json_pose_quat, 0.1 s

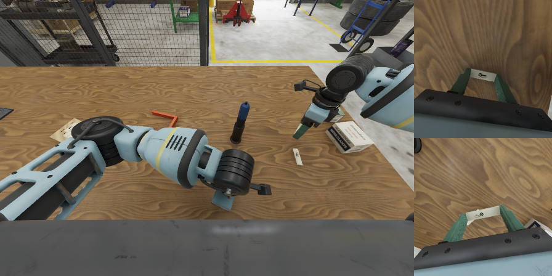R 522 -345 851, 0 0 -100, 77 -64 0, 72. L 314 -58 773, 4 -2 -100, -90 43 -4, 53. Base. Head 0 55. Camera 204 0 1246, 57 0 -82, 0 -100 0
{"right": {"position": [0.522, -0.345, 0.851], "rotation": [0.001, 0.905, 0.425, -0.001], "gripper": 0.072}, "left": {"position": [0.314, -0.058, 0.773], "rotation": [0.011, -0.534, 0.845, -0.017], "gripper": 0.053}, "base": [0.000, 0.000, 0.000], "head": [-0.001, 0.959]}

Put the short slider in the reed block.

{"right": {"position": [0.521, -0.345, 0.851], "rotation": [0.000, 0.904, 0.427, -0.001], "gripper": 0.068}, "left": {"rotation": [0.012, -0.533, 0.846, -0.018], "gripper": 0.049}}
